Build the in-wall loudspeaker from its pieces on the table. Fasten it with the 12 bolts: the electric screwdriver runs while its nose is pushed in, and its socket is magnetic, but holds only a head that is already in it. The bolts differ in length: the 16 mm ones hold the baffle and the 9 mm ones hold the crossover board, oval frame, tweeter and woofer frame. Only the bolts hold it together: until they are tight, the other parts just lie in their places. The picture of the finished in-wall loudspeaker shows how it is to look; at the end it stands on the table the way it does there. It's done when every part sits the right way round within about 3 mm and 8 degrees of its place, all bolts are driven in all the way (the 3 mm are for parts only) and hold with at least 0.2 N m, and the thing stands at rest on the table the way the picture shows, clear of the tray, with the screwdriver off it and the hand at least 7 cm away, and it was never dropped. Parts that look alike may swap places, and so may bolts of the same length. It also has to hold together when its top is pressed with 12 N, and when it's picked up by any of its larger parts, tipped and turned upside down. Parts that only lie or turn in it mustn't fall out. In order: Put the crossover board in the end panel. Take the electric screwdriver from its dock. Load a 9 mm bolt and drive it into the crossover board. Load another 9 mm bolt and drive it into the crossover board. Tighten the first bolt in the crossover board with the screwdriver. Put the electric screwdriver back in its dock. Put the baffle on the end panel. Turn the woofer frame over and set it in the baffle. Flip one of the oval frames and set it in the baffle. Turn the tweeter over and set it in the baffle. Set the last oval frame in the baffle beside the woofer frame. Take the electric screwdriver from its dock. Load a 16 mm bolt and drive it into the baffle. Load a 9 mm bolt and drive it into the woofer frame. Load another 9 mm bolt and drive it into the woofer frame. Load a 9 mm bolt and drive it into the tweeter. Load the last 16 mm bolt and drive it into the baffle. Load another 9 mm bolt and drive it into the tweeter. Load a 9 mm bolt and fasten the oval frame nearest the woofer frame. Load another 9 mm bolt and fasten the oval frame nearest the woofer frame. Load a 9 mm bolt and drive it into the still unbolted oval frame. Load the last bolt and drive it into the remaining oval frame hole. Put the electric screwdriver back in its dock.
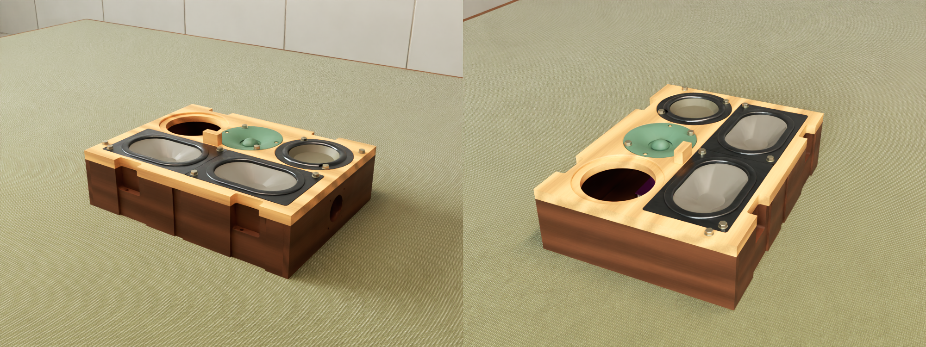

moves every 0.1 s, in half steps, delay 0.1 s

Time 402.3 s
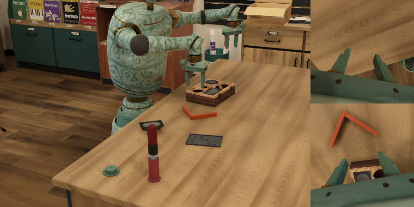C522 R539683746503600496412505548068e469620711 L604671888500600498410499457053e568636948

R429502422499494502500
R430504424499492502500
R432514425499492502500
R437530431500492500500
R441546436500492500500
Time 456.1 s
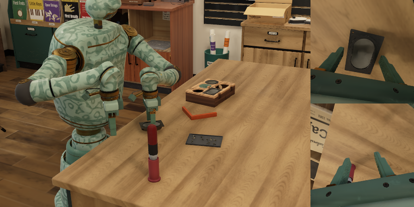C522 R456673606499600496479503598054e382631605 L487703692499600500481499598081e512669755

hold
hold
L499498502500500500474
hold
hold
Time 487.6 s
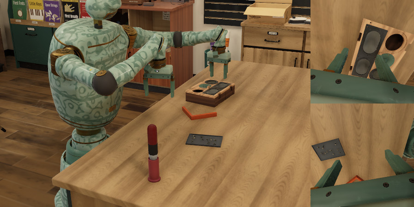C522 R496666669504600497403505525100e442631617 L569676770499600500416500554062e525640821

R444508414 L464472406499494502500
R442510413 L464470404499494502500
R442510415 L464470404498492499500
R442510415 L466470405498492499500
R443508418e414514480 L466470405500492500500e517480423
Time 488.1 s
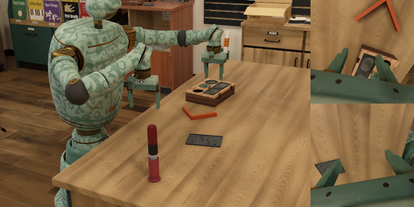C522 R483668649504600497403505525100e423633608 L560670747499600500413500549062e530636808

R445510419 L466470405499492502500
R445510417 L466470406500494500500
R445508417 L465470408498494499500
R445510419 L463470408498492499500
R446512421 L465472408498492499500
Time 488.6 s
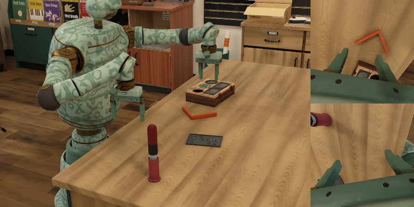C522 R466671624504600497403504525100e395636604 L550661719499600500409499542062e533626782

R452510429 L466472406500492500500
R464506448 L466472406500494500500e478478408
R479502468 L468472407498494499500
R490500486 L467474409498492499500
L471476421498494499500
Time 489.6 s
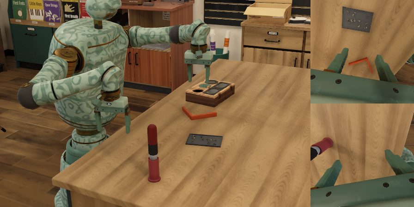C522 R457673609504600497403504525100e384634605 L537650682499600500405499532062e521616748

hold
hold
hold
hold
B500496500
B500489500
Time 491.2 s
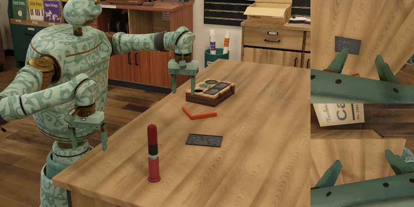C522 R438674574503600497403504525100e367634573 L518651647499600499405499532062e504616716

B500442500
B499442500
B499443500
B500445500
B500449500
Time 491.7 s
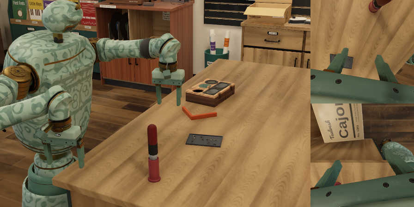C522 R422673545504600497403504525100e349634541 L502650617499600499405499532062e486616684

B500453500
B500458500
B500463500
B500469500
B500475500
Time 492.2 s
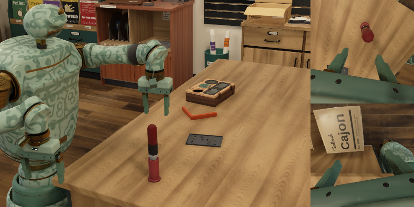C522 R412674526504600497403504525100e339634522 L492650598499600499405499532062e476616665

B500482500
B500490500
hold
hold
hold
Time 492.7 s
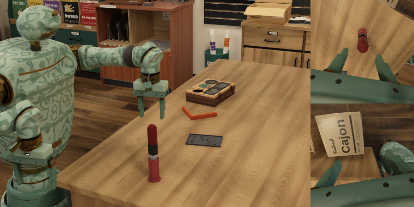C522 R409673521504600497403504525100e337634517 L490650594499600499405499532062e474616660

hold
hold
hold
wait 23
L499502502500500500488
L496518499
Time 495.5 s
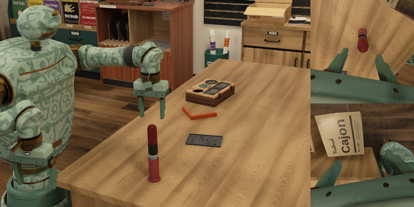C522 R409673521504600497403504525100e337634517 L490650594499600499405499532062e474617660

L495538496
L497560497
L500576500
L500578500
L498574499
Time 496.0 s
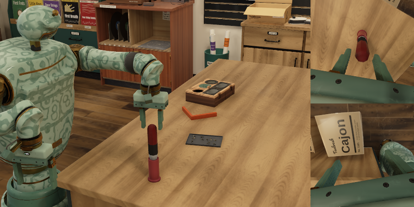C522 R409673521504600497403504525100e337634517 L489663593499600499405499532050e475624661

L498558499
L499542502
L499522502
hold
hold
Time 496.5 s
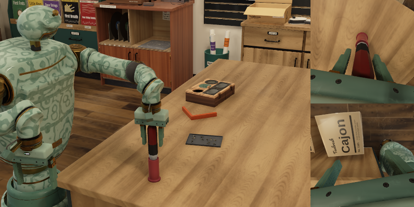C522 R409673521504600497403504525100e337634517 L489677593499600499405499532050e475634662

L498498499500500500468
hold
hold
hold
hold
hold
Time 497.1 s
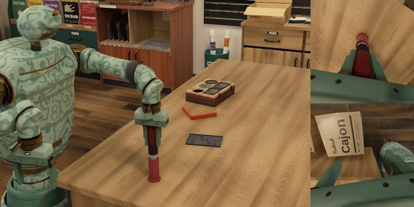C522 R410673521504600497403504525100e337634517 L489677593499600499405499532031e475633662

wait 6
R499498502500500500474
R508502501499486502500 L497486501
R522508499500466506460 L497464501
R532510500501452509471 L499442502
R536510499501446509460 L500428500
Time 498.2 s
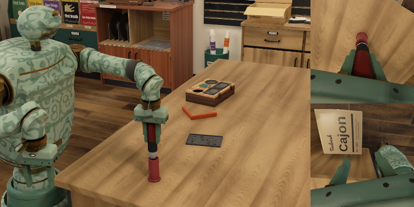C522 R413675521500600498400500504044e344637516 L489671593499600499405499532031e475629661

R536512499501446509471 L500424500
R536512499501446509492e554506501 L499424502
R540514499503440509500e557494500 L499426504
R544514500505434510500e561488501 L494426504
R549516499508430513500e566488505 L491438508501490498500
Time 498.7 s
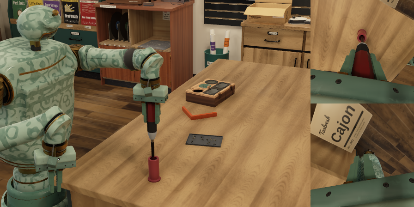C522 R421679521492600499410493456009e356638516 L489653593498600499405499532031e474619660

R551514498510428514500e570488511 L487450513501476498500
R551514498510426514500e571488515 L482460517500462500500
R553516499513422513500e573490520 L478466522500448500500
R553516499516424514500e574494525 L477470526500442500500
R553516499518424515500e578496530 L472472527499442502500
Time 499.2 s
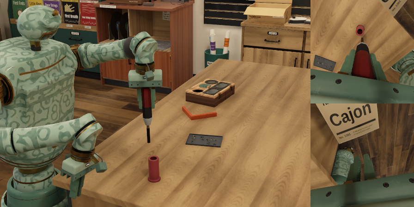C522 R435683520477597500467493406009e379635521 L484641597500600499400500495031e475606666

R549516497518428515500e573496533 L472474527499444502500
R542512499517436512500e561496533 L477476524500446500500
R529510501512456508500 L482482517500460500500
R515504501504482501500 L488488511500482500500
R504502499
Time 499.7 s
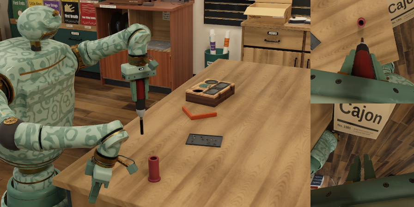C522 R444686519468595500514504401009e394634529 L479637601500600499410500457031e475599672

hold
hold
hold
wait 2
B501505503
B503514507
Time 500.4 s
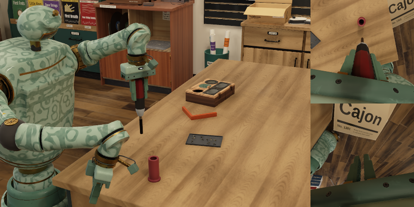C522 R445686519469595499514504401009e394635529 L479637602500600499410500457031e475598673

B504523511
B506531516
B507540520
B508547523
B509554527
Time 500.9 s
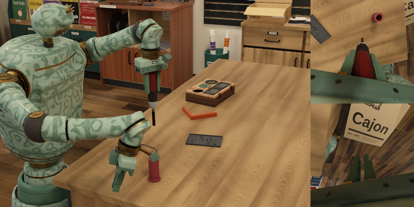C522 R465686540469595497520504402009e414635547 L494637625500600499413500451031e485598696

B510559530
B511564532
B511566533
B511569534
B511569535
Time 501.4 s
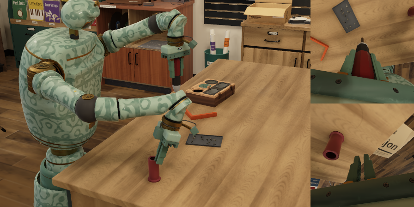C522 R499686582469595493532504405009e447635583 L517637670500600499419500441031e500598739

B511569535
B511567534
B511563531
B510558529
B509553526
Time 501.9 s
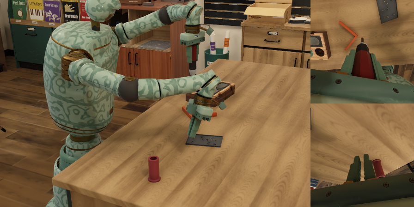C522 R526686625470595490542504410009e472635615 L534637714500600499426499432031e509598776

B508546523
B507538519
B505529515
B504521511
B503512506
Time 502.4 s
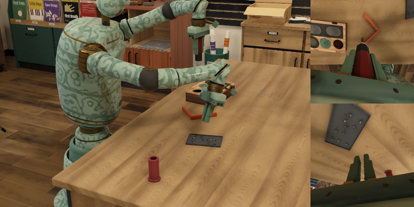C522 R540686654471595488549504413009e489635644 L542637744500600499432499427031e513598807

hold
hold
hold
hold
hold
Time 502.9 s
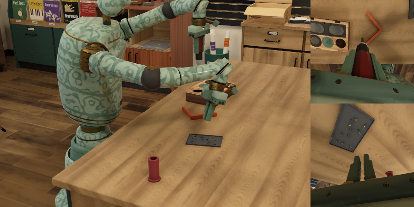C522 R542686657471595488549504413009e491635647 L543637747501600499432500427031e513598811

hold
hold
hold
hold
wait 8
R497510501 L497504503
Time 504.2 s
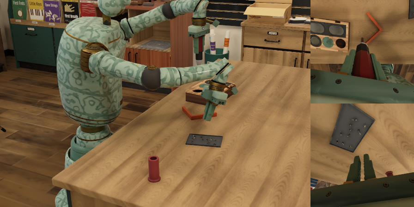C522 R542686657471595488549504413009e491635647 L543637746501600499432500427031e513598811

R497524501 L498516506
R497542501 L498522506
R500552500 L497522503
R497558501 L497516501
R497554501 L498508499
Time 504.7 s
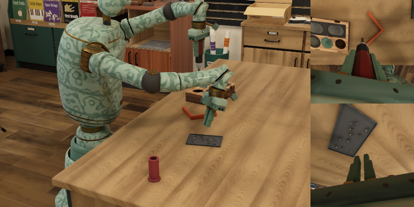C522 R542696657471595488549504413009e491642649 L543642747501600499432500427031e515602813

R497544501
R499530502
R500518500
R498510499
R498504499
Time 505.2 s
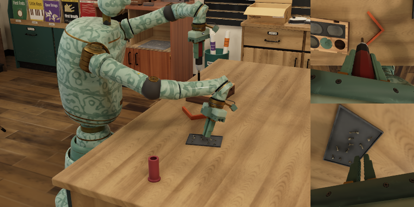C522 R542706657471595488549504413009e490647650 L543643747501600499432500427031e515602813

hold
hold
hold
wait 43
R500502500500490500503
R503508497500472500503
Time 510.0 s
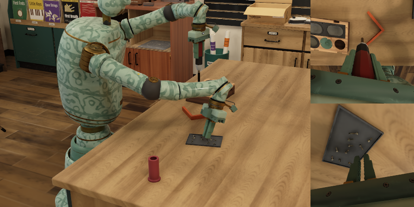C522 R542706657471595487552504415012e490647650 L543643747501600499432500427031e515602813

R505512497500470500496
R503514499
R500514500
R498514499
R498512499
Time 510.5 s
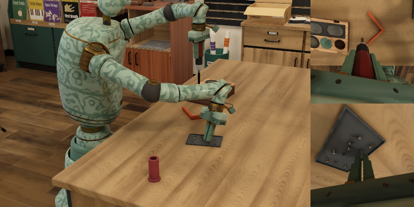C522 R543710656473595483563504422006e490650651 L543643747501600499432500427031e515602813

R498510499
R499508502
R499508502
hold
R498502499
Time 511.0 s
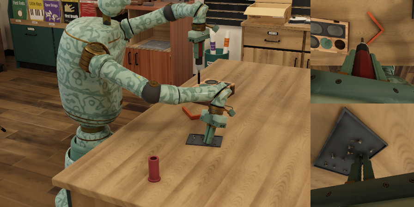C522 R543713656473595483563504422006e490652652 L543643747501600499432500427031e515602813

R498500499500500500504
R498500499500500500504
R498500499500500500490
hold
hold
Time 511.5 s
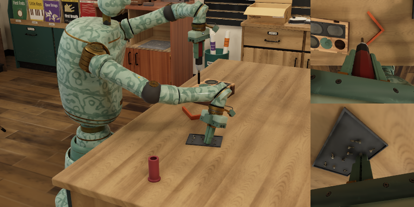C522 R543713656473595483563504422001e490652652 L543643747501600499432500427031e515602813

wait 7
R498494499
R498474499
R498452506501500496500
R499444523506500489500
R498450546510502482500
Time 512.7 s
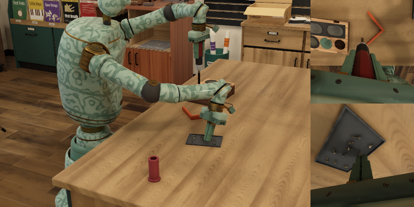C522 R543706657476596484563503422001e489648648 L543643747501600499432500427031e515602813

R498468577518504472500
R498484602525504462500
R496490613529506457500
R496488613529506457500
R499486611527506456500
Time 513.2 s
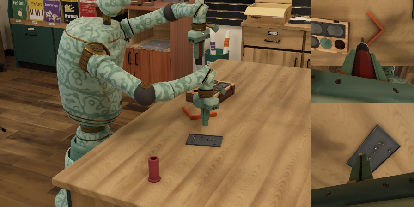C522 R542701677502600500561499420001e483651642 L543643747500600499432500427031e515602813

R498484613527504456500
R499484611529504457500
R499482611532504456500
R498482613532504456500
R496482613531502458500
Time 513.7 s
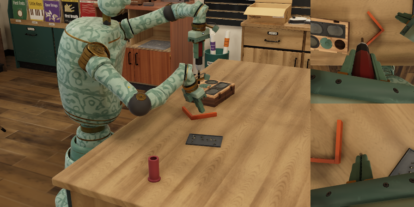C522 R543698710544586525555496417001e476664644 L543643747501600499432500427031e515602813

R496480613531502458500
R496478608531504458500
R495480606531504458500
R493480599528504459500
R494482576521502467500
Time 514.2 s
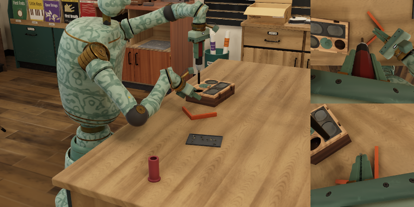C522 R543694737569558542552499415001e473678653 L543643747501600499432500427031e515602813

R496488551516500478500
R497494528508500488500
R498496512
hold
hold
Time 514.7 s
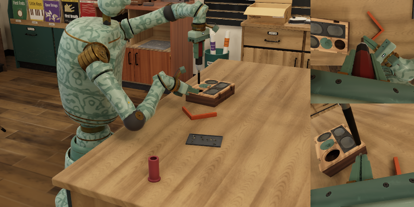C522 R543691749579540547551500414001e470685661 L543643747501600499432500427031e515602813

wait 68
L497500501
L494516500
L492530499
L492526499
L496512499
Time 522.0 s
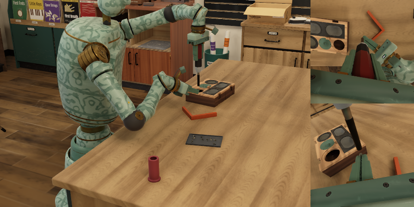C522 R543691749579540547551500414001e470685661 L542647747501600499432500427031e515604814

L496502499
L498500499
L497500501
hold
L497498501500510500500
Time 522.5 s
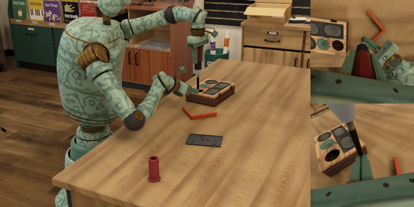C522 R543691749579540547551500414001e470685661 L542649747501600499432500427031e516606814

L498498499500522500500
L500500500500538500500
L502500501500550500500
L499498502500556500500
L499498504500558500500
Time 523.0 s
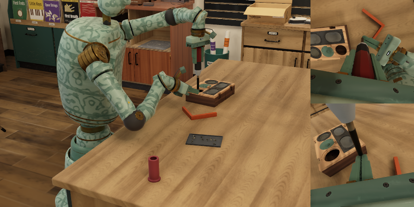C522 R543691749579540547551500414001e470685662 L542649748500600499415499447031e516608814

L497498501500558500500
R498498499 L496498501500558500500
L496498499501558498500e504526493
L497498497500556500500
L499498497500556500500
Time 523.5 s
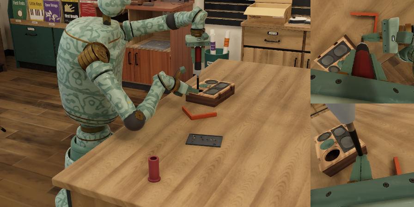C522 R543691749578540547551500414000e470685661 L542649749500600499400500499031e518615814

L500500500500558500500
L501498503497558501500
L499498502497558501500e502512501
L497498501500558500500
L496498499501556498500e500502500
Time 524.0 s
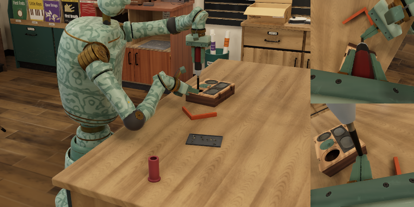C522 R543691749578540547551500414000e470685661 L543650750498600499417499555031e518620812

L496498499500558500500
L498498499500558500500e500498500
L498500499500558500500
L498496499500554500500e500494500
L498494499500534500500
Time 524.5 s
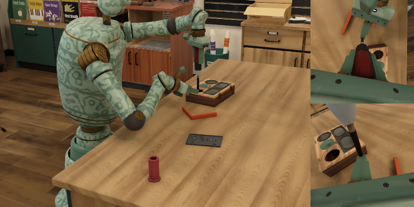C522 R543691749579540547551500414000e470685661 L543650750499600500453499588031e518620812

L498492499
hold
hold
hold
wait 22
R499500502500500500514
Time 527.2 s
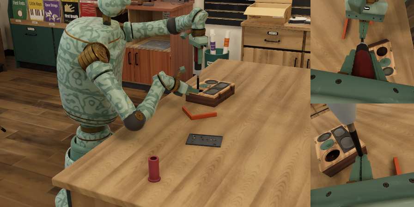C522 R543691749579540547551500414001e470686661 L544649750499600501466499594031e518619812

R499500502500500500508
hold
hold
hold
R496498499 L500488506500498500500
R491496495 L503474516500492500500
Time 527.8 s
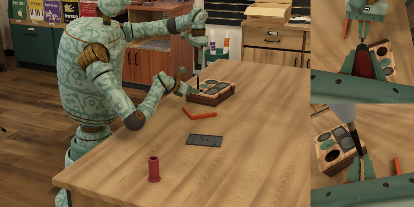C522 R543691749579540547551500414009e470686661 L544649750499600500466499594031e518619812

R485492493 L511474542500480500500
R480488489 L521490570500466500500
R478486491 L529502592500456500500
R480488491 L531506597500454500500
R489480484510508509500 L531506597500452500500
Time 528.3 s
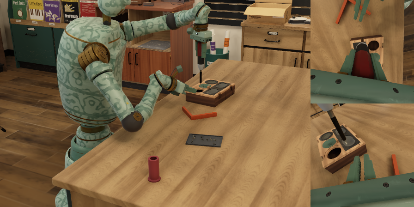C522 R539689747579540547551500414009e468686659 L548647766499600500442499581031e517616824

R499468472524520523503e494508511 L529506598502452501500
R504456463539532536503 L529506598502452501500
R504448457546540545496 L529506598500452500500
R506442451549544548500 L531506599500452500500
R506440449550546546500 L531508599502452501500
